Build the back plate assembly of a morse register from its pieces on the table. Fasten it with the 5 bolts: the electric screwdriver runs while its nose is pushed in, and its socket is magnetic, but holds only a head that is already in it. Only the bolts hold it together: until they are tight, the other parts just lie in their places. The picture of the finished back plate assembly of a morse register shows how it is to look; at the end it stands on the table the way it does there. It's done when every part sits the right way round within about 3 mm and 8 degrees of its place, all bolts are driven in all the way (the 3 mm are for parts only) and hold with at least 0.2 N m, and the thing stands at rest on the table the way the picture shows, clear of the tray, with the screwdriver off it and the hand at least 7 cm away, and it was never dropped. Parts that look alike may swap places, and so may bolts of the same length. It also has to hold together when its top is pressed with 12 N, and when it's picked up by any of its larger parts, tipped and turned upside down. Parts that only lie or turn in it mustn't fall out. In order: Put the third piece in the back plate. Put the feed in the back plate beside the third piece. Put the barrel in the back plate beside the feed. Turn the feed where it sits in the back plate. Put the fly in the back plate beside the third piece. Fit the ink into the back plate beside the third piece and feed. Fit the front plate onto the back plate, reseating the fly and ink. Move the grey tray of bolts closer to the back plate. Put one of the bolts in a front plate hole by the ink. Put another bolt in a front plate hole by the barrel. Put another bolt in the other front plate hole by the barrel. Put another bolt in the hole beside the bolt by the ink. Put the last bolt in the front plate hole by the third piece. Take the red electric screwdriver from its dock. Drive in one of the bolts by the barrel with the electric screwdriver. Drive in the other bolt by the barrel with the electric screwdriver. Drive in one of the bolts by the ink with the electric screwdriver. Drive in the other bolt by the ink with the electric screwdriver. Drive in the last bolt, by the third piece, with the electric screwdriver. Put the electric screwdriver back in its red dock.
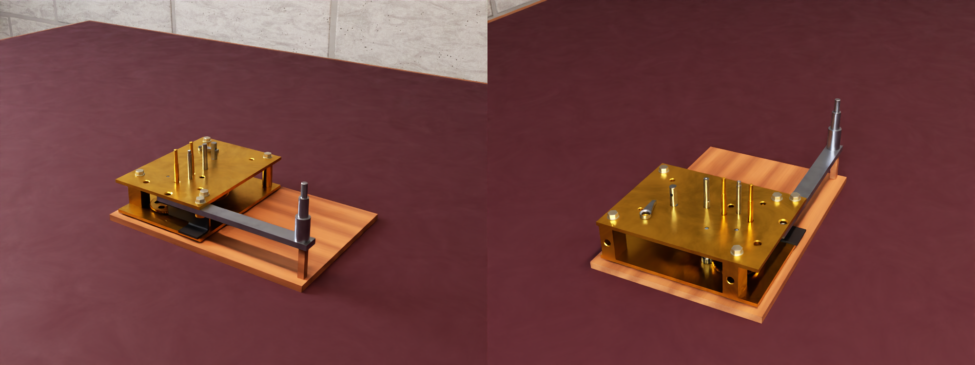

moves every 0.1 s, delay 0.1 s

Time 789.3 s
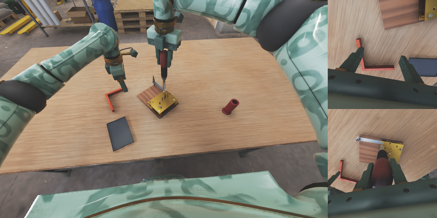C557 R496575354500600500591500458035e556523312 L446602351501600500528500404080e404556293

hold
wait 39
R502499500
R503501501
R504503501
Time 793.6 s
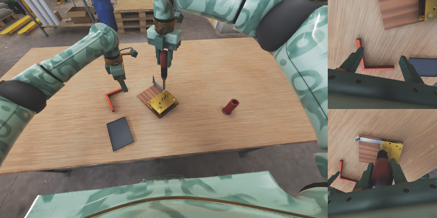C557 R496575354500600500591500458035e556523312 L446602351501600500528500404080e404556293

R504503501501500501500
R504502501
R504502501
R503502501
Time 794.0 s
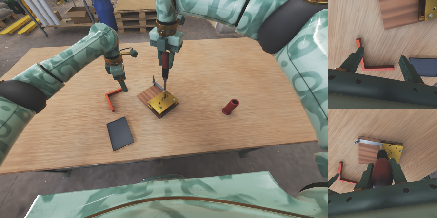C557 R498577355499600501591501458035e558524312 L446602351501600500528500404080e404556293

R502501500
hold
R500499499
R500500499
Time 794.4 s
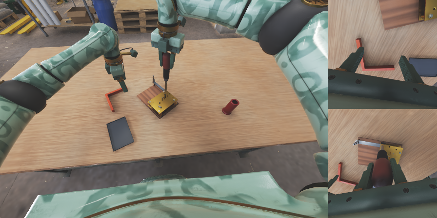C557 R499578355499600501591501458035e558525312 L446602351501600500528500404080e404556293

R500501499
R500501499
R500501499
R500502500
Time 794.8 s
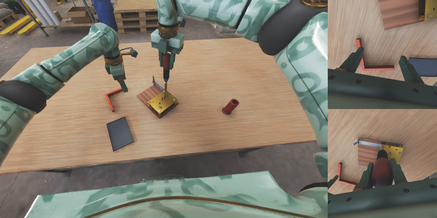C557 R499578355499600501591501458035e558525312 L446602351501600500528500404080e404556293

R500498499
R500498499
hold
hold
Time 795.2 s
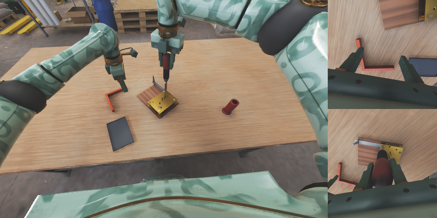C557 R499578355499600501591501458035e558525312 L446603351501600500528500404080e404556293

hold
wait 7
R499499500
hold
R498499500
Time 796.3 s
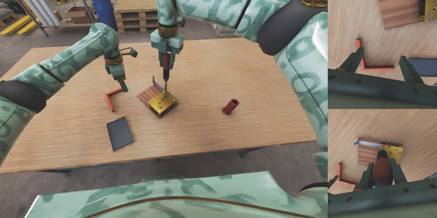C557 R499578355499600501591501458035e558525312 L446602351501600500528500404080e404556293

hold
R499499499
R499499500
R499499500
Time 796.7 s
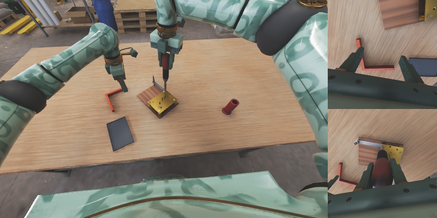C557 R498579356499600501591501458035e557525312 L446602351501600500528500404080e404556293

hold
R499499499
hold
hold
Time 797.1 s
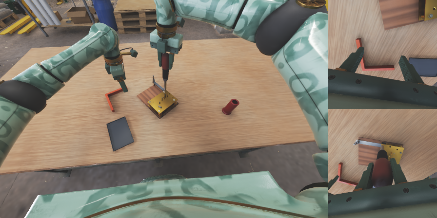C557 R498579356500600501591500458035e557525312 L446602351501600500528500404080e404556293

hold
hold
Re500495499
hold
R500501499
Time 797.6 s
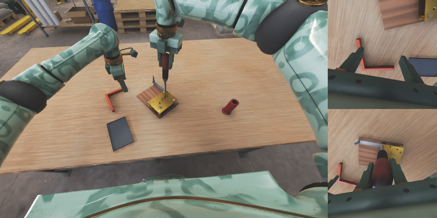C557 R498579356500600501591501458035e556525312 L446603352501600500528500404080e404557293

R500503499
R500504500
R500504500
R500504500
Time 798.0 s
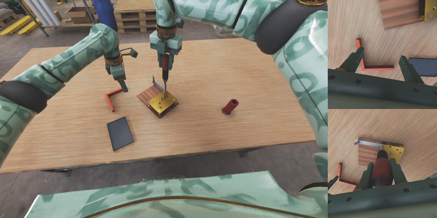C557 R498580356500600501591500458035e556525313 L446603352501600500528500404080e404557293

hold
R500504500
hold
R500504500
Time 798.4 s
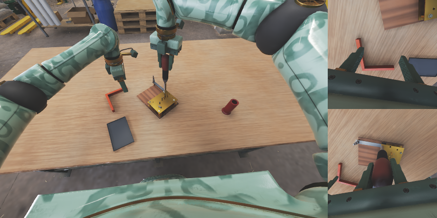C557 R498580356500600501591500458035e556525313 L446603352501600500528500404080e404557293

R500505500
hold
hold
hold
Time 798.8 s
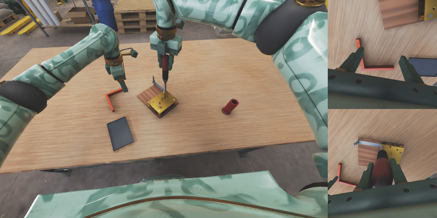C557 R498580356500600501591500458035e556525313 L446603352501600500528500404080e404557294

hold
hold
hold
hold
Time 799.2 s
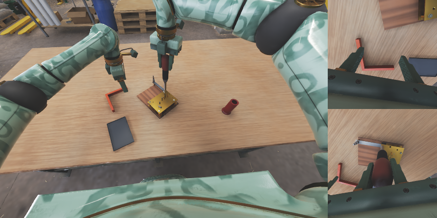C557 R498580356500600501591500458035e556525313 L446603352501600500528500404080e404557294

hold
hold
hold
hold
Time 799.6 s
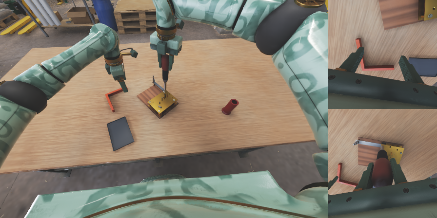C557 R498580356500600501591500458035e556525313 L446603352501600500528500404080e404557294

hold
R500506500
hold
R500505500
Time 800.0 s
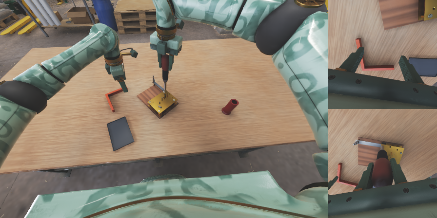C557 R498580356500600501591500458035e556525313 L446603352501600500528500404080e404557294

hold
hold
hold
hold
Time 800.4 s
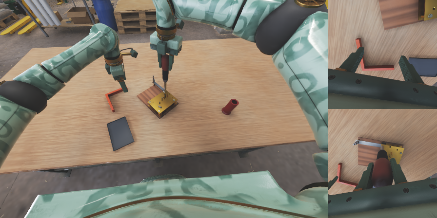C557 R498580356500600501591500458035e556525313 L446603352501600500528500404080e404557294

hold
hold
hold
R499506500
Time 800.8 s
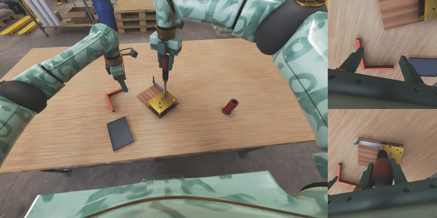C557 R498580356500600501591500458035e556525313 L446603352501600500528500404080e404557294

hold
hold
hold
hold
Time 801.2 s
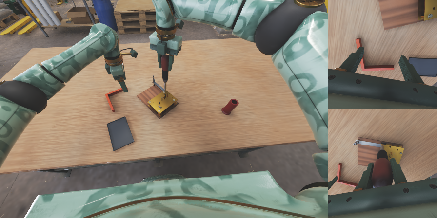C557 R498580356500600501591500458035e556525313 L446603352501600500528500404080e404557294

hold
Re501493499
hold
hold
